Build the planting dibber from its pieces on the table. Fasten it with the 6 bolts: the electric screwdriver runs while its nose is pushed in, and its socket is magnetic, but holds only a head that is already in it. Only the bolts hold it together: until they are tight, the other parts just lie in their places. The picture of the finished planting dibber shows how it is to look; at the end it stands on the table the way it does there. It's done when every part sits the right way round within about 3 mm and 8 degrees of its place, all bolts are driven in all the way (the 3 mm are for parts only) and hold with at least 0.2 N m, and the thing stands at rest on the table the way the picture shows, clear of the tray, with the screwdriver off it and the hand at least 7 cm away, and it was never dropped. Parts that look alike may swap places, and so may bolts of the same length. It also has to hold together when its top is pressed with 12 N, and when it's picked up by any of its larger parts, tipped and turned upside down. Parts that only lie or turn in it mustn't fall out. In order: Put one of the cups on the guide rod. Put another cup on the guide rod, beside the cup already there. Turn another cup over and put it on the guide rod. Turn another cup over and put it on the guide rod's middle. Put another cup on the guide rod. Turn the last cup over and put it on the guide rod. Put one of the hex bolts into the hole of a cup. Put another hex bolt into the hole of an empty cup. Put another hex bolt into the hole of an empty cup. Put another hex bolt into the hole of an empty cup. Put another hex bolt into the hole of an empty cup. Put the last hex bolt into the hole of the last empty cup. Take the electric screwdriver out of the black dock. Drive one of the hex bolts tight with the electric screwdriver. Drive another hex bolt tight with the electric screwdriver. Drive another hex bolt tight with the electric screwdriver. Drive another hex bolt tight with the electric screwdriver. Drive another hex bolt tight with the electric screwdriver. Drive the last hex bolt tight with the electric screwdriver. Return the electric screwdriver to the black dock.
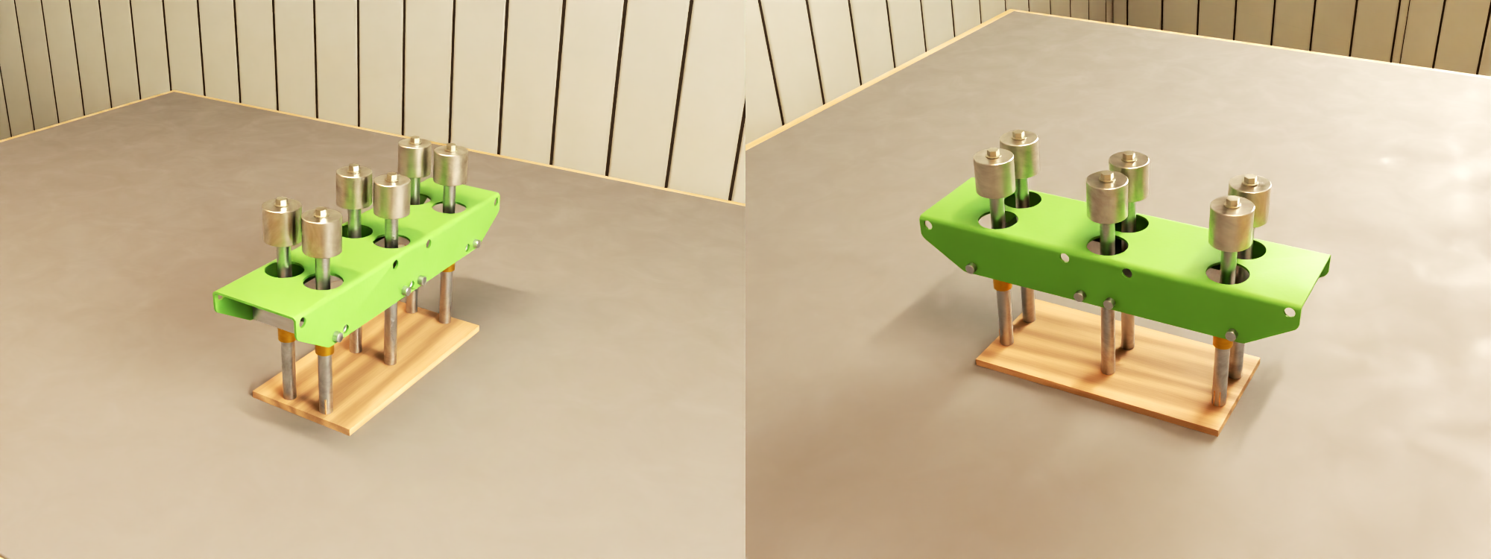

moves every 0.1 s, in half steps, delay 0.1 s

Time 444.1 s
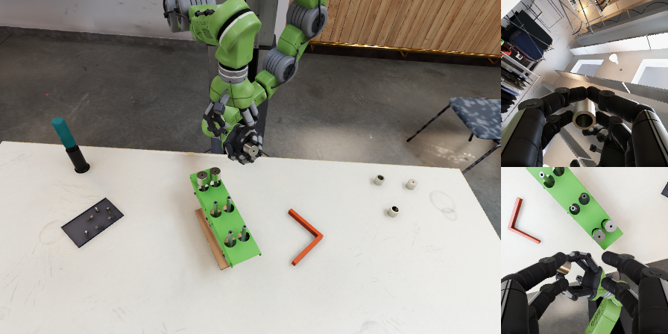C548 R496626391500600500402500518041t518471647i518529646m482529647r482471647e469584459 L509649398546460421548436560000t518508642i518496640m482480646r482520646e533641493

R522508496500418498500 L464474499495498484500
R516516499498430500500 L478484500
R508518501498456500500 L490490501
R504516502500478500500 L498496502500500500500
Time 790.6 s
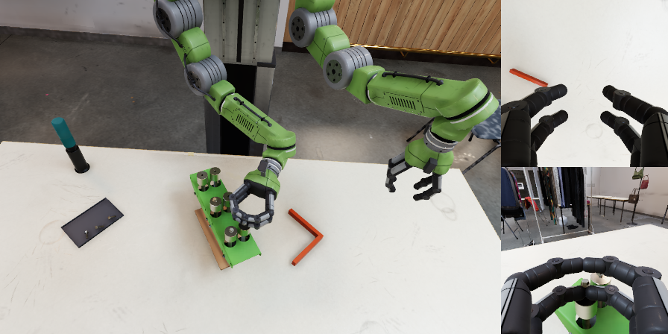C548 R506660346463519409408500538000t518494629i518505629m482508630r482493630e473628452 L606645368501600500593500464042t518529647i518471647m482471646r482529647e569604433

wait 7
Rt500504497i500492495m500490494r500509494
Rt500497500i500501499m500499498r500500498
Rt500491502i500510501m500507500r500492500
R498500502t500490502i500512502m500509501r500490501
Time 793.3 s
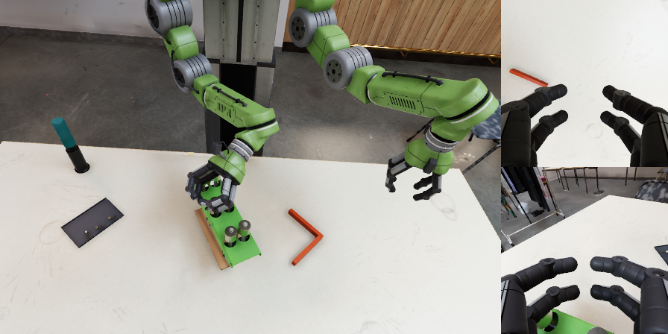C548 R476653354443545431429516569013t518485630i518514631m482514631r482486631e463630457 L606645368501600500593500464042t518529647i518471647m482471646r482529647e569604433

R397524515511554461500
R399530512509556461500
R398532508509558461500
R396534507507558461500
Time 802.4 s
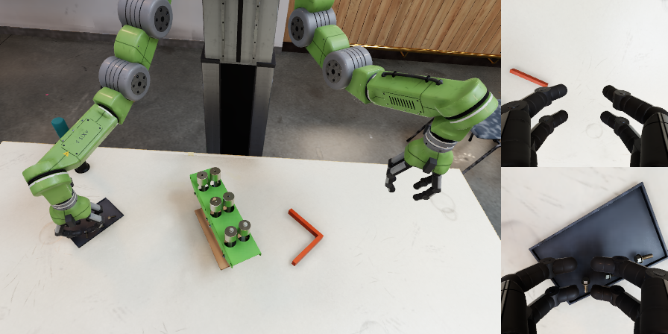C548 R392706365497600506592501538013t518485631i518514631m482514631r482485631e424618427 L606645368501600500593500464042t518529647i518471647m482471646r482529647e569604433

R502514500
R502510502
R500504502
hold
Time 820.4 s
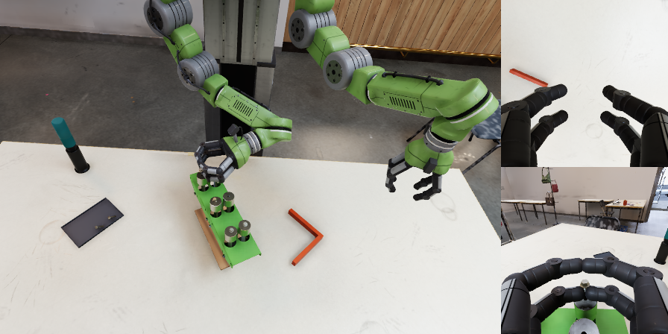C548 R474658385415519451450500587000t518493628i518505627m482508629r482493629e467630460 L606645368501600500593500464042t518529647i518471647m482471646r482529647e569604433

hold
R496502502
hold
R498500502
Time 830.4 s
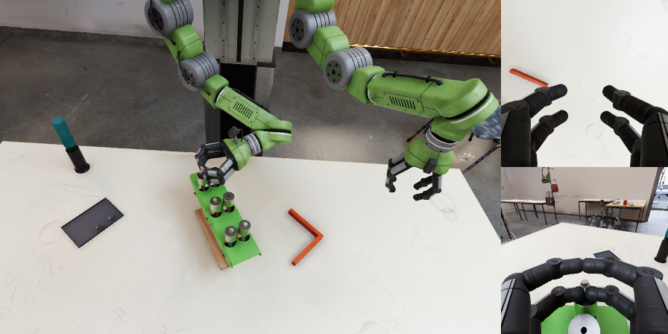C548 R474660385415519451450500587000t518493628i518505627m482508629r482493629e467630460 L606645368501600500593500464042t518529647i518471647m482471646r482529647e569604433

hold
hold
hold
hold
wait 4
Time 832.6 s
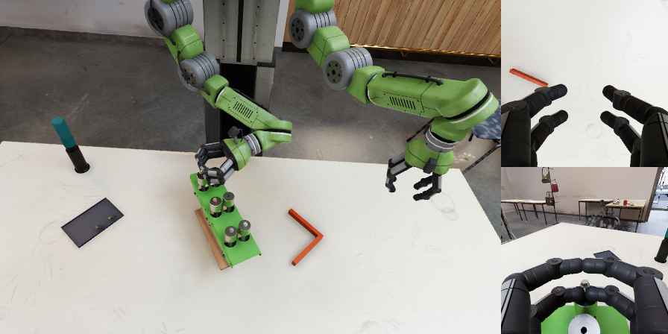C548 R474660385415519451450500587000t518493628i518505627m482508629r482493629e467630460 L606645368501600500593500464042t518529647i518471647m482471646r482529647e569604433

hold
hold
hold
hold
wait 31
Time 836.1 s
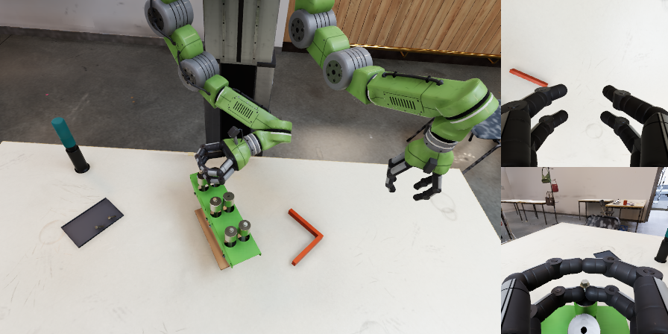C548 R474660385415519451450500587000t518493628i518505627m482508629r482493629e467630460 L606645368501600500593500464042t518529647i518471647m482471646r482529647e569604433

hold
hold
hold
hold
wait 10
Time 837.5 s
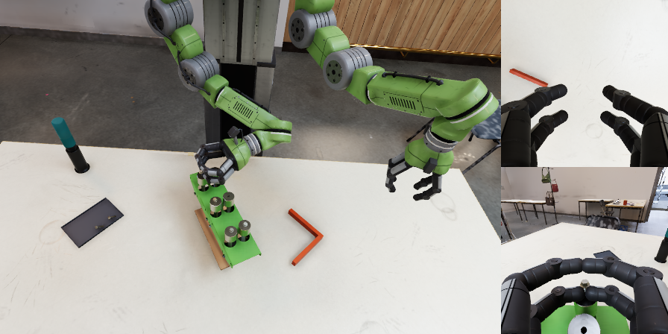C548 R474660385415519451450500587000t518493628i518505627m482508629r482493629e467630460 L606645368501600500593500464042t518529647i518471647m482471646r482529647e569604433

hold
Rt500503498i500495497m500492495r500508495
Rt500498500i500502500m500498498r500501498
Rt500492503i500510503m500506501r500493501
Rt500491503i500512504m500509502r500491502
Rt500493502i500510503m500509503r500490503
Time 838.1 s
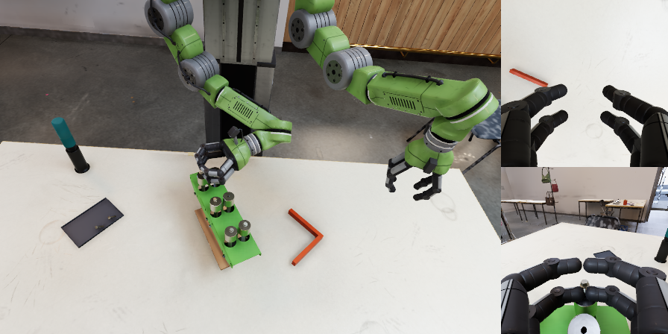C548 R474660385415519451450500587005t518488629i518509628m482510629r482490628e467630460 L606645368501600500593500464042t518529647i518471647m482471646r482529647e569604433

Rr500495502
hold
Rm500501500
R500494504
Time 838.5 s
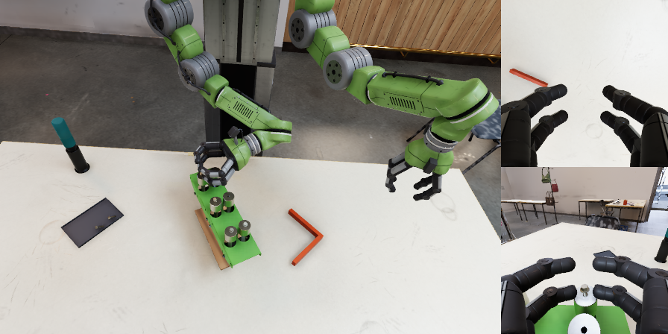C548 R474660385415519451450500587017t518483631i518517631m482517631r482483631e467630460 L606645368501600500593500464042t518529647i518471647m482471646r482529647e569604433

R504484506
R504476506t500501500i500499500m500499500r500501500
R498472504500500498500
R482472499500500494500
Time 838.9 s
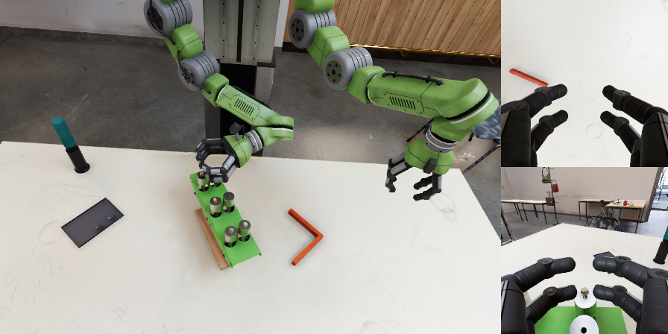C548 R475656386415519451450500587017t518484631i518516631m482517631r482483631e467630460 L606645368501600500593500464042t518529647i518471647m482471646r482529647e569604433

R461476493501502488500
R441488487502504476500
R428500482505506463500
R416512481506508453500
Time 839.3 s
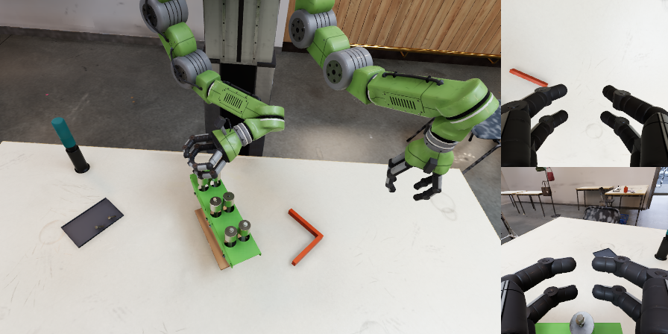C548 R466653384418531453452505588016t518484631i518516631m482516631r482484631e461630463 L606645368501600500593500464042t518529647i518471647m482471646r482529647e569604433

R408520480506510447500
R402528480507512443500
R404536480507514443500
R408544480509518445500
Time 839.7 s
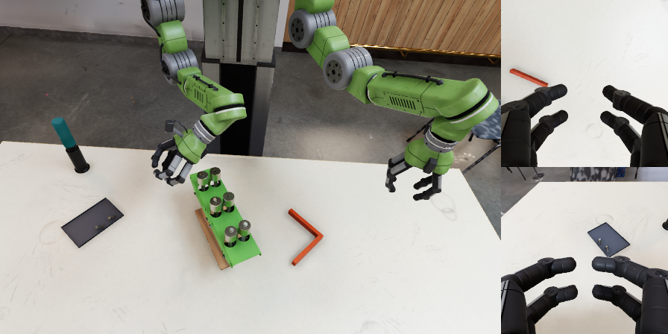C548 R447659379433564462464517592016t518484631i518516631m482516631r482484631e452632468 L606645368501600500593500464042t518529647i518471647m482471646r482529647e569604433

R412552481511520445500
R414556483513520445500
R419558487515522445500
R423560488518522448500
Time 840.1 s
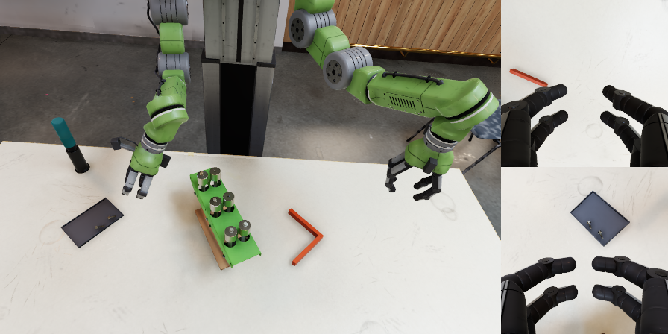C548 R429671375460589477486518597016t518484631i518516631m482516631r482484631e448632465 L606645368501600500593500464042t518529647i518471647m482471646r482529647e569604433

R425560488516520456500
R423560486512514471500
R418558485505506488500
R420558485
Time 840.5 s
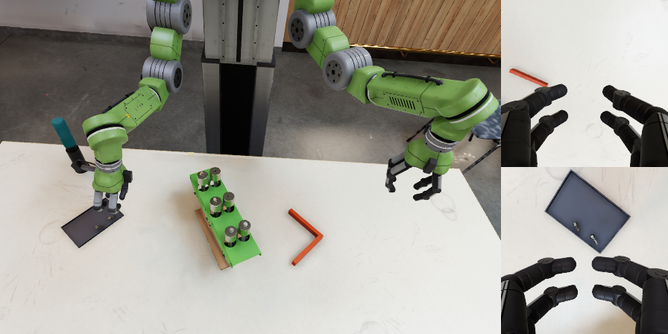C548 R414685372484598491503509600016t518484631i518516631m482516631r482484631e442631453 L606645368501600500593500464042t518529647i518471647m482471646r482529647e569604433

R424562484
R435562485
R449558486
R467548491
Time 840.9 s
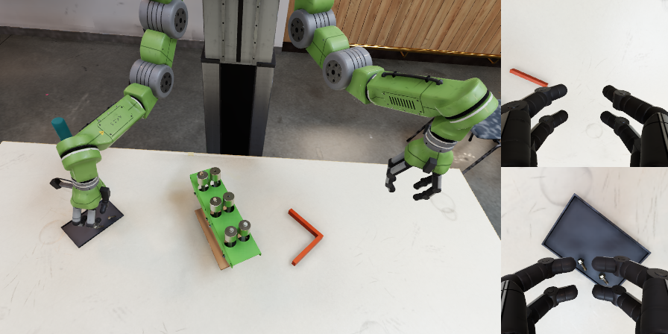C548 R399698369485599492503509600016t518484631i518516631m482516631r482484631e436630446 L606645368501600500593500464042t518529647i518471647m482471646r482529647e569604433

R486536497
R496520500
R500508502
R502500502498500500500
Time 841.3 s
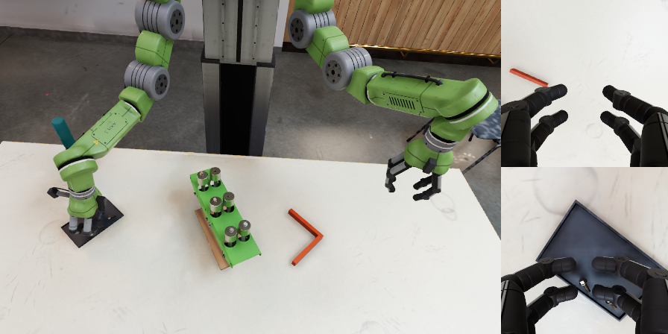C548 R395705368484598491503509600016t518484631i518516631m482516631r482484631e434629443 L606645368501600500593499464042t518529647i518471647m482471646r482529647e569604433

hold
hold
hold
hold
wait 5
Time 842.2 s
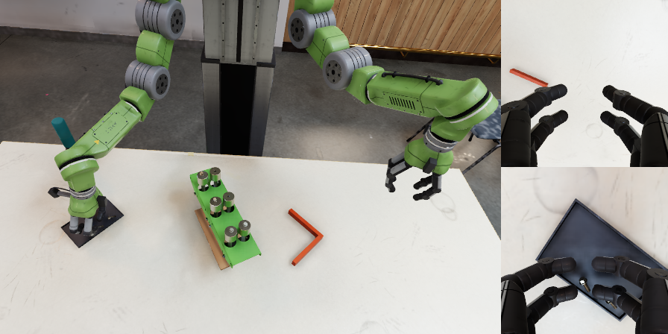C548 R396705368484598491503510599016t518484631i518516631m482516631r482484631e434629443 L606645368501600500593500464042t518529647i518471647m482471646r482529647e569604433

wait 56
R500504502
R502508502
R502512502
R502512502
R500512500
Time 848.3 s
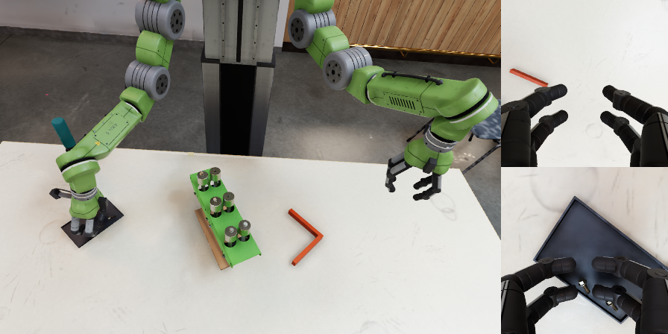C548 R396707368484598491503510600016t518484631i518516631m482516631r482484631e434629443 L606645368501600500593500464042t518529647i518471647m482471646r482529647e569604433

R498510500
R498506502
hold
Rt500502500i500498500m500498500r500501501
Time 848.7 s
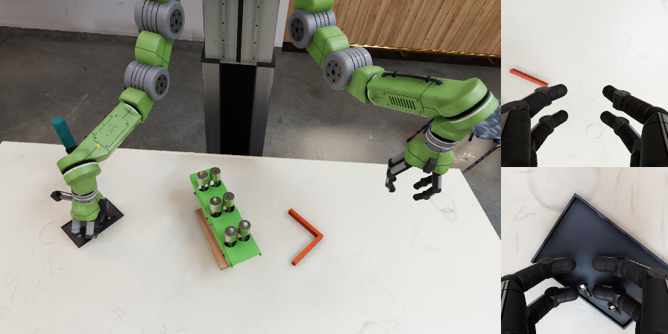C548 R396708367484598490503510599016t518484631i518516631m482516631r482485629e433629442 L606645368501600500593500464042t518529647i518471647m482471646r482529647e569604433

Rt500501499i500498499m500498499r500500501
R500506504502500502500t500503498i500494497m500494497r500505498
Rt500507497i500489495m500489495r500510496
Rt500509496i500487493m500487493r500513494
Ri500490495r500510496
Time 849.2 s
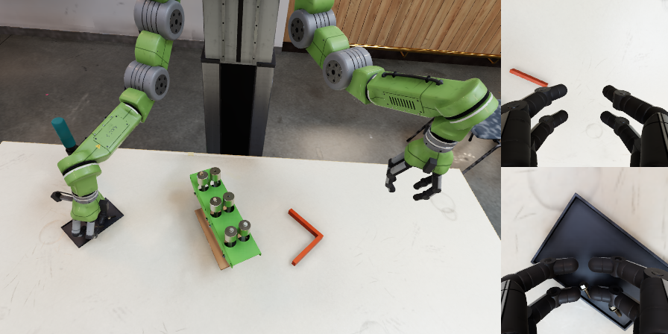C548 R396709367484598491503510600006t518488629i518510628m482511628r482489627e433629442 L606645368501600500593500464042t518529647i518471647m482471646r482529647e569604433

Rt500497503i500506505m500504504r500496504
Rt500500504i500501506
Rt500502503i500500504m500504503
Rt500504501i500496501
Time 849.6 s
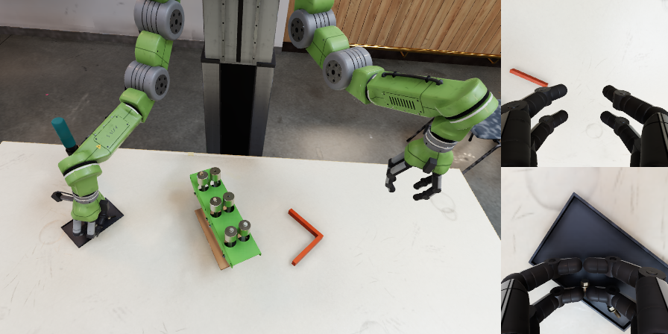C548 R396709367484598491502509600002t518490630i518508629m482509629r482491628e434629442 L606645368501600500593500464042t518529647i518471647m482471646r482529647e569604433

Rt500500499i500499499m500500501r500499501
R500502502t500503498i500495497m500495499r500504499
Rt500506495i500490493m500490496r500509496
Rt500509494i500486491m500487493r500513493
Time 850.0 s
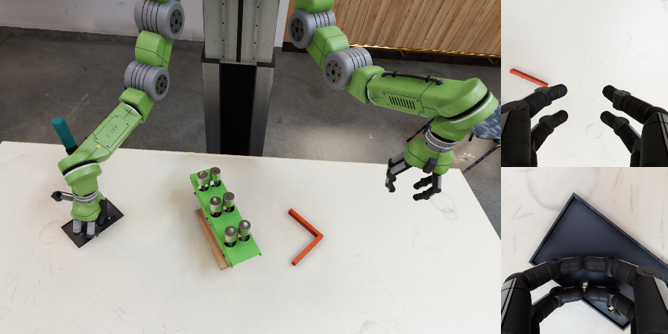C548 R396709368484598491503509600000t518493630i518505630m482508629r482492629e434629442 L606645368501600500593500464042t518529647i518471647m482471646r482529647e569604433

Rt500508495i500488492m500489494r500511494
Rr500511494
Rt500508495i500488492m500488493r500512494
hold
hold
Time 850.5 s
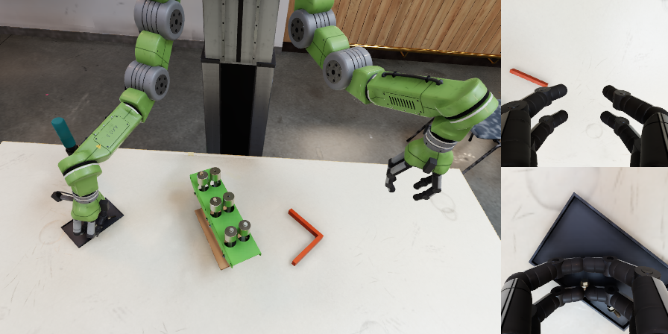C548 R396709367484598491502509600000t518494629i518504629m482508629r482492629e434629442 L606645368501600500593500464042t518529647i518471647m482471646r482529647e569604433

hold
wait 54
R500494504
R502482504
R506468503
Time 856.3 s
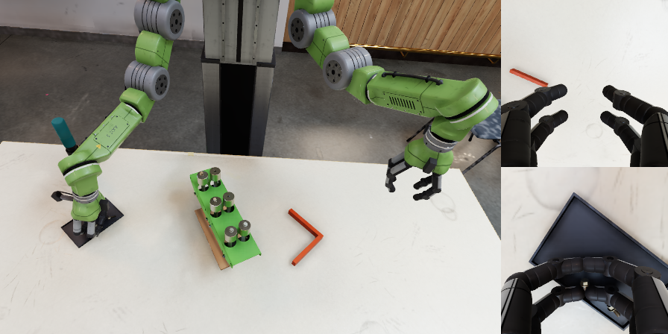C548 R396709368484598492503509600000t518494629i518504629m482508629r482492629e434629442 L606645368501600500593500464042t518529647i518471647m482471646r482529647e569604433

R512458505
R529448506
R548440504
R567432506
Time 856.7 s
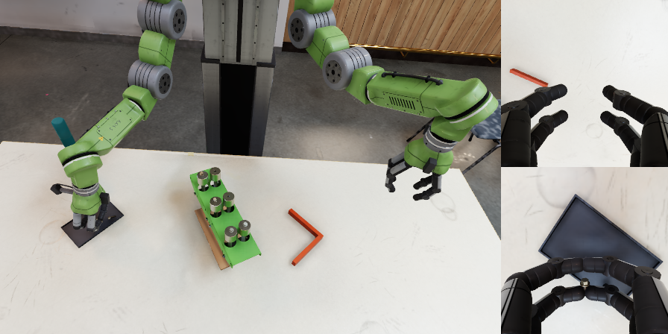C548 R399700368484598491503510600000t518494629i518504629m482508629r482492629e436630445 L606645368501600500593500464042t518529647i518471647m482471646r482529647e569604433

R577428510
R579428507494494504500
R578430502489486515500
R580434495484478523500
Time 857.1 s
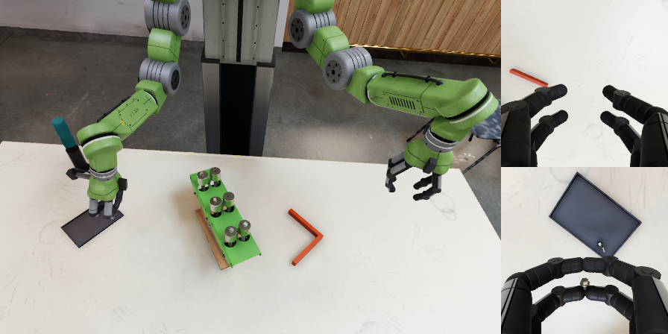C548 R415685369482598489501512599000t518494629i518504629m482508629r482492629e442631451 L606645368501600501593500464042t518529647i518471647m482471646r482529647e569604433

R586436491480474530500
R590438491479472536500
R594442494479472538500
R592444494481474538500
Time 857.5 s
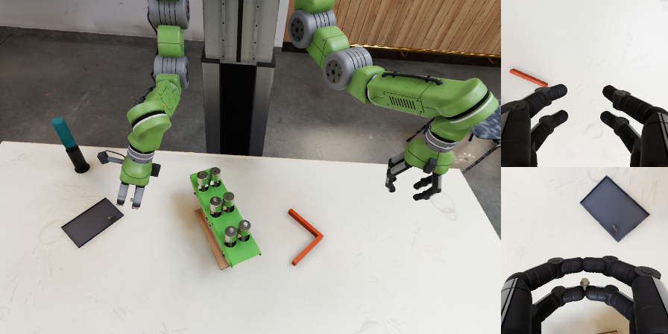C548 R432671367465589471479523595000t518494629i518504629m482508629r482492629e448632460 L606645368501600500593500464042t518529647i518471647m482471646r482529647e569604433

R590446495481476540500
R588448497483478542500
R590448499483478542500
R594454500486480543500
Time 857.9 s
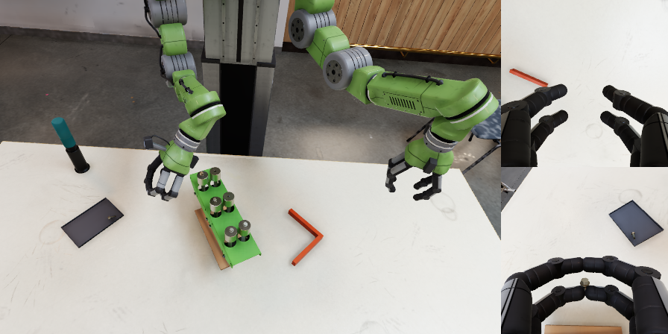C548 R451659366448571453456525586000t518494629i518504629m482508629r482493629e452632463 L606645368501600500593500464042t518529647i518471647m482471646r482529647e569604433

R599462504486482545500
R603472507486484545500
R599480512488484545500
R591492510490488543500
